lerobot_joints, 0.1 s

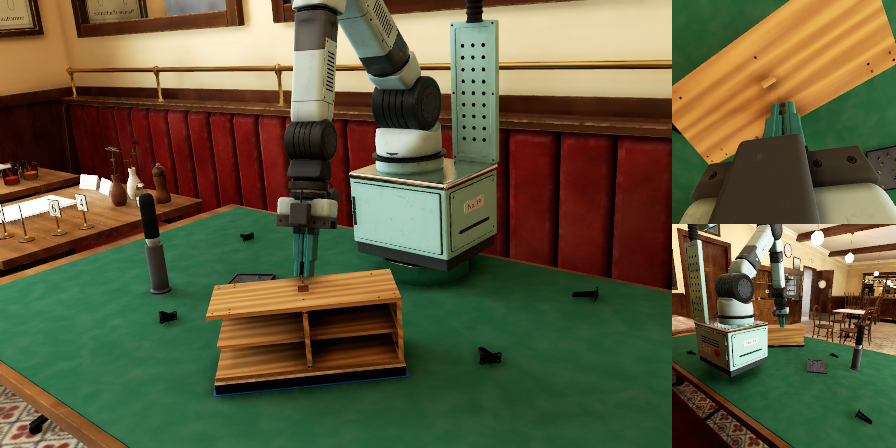R joints -4 33 6 129 -8 0 -9, 430 54 157, 30 11 -95, 42 -91 3, 6. Camera 1178 846 573, -69 -66 -30, -67 74 -8
{"j1.pos": -4.4, "j2.pos": 33.4, "j3.pos": 5.9, "j4.pos": 128.8, "j5.pos": -7.8, "j6.pos": -0.5, "j7.pos": -8.6, "grip.pos": 6}

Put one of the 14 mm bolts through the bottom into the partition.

{"j1.pos": -4.6, "j2.pos": 33.5, "j3.pos": 5.7, "j4.pos": 129.0, "j5.pos": -7.8, "j6.pos": -0.6, "j7.pos": -8.5, "grip.pos": 4}
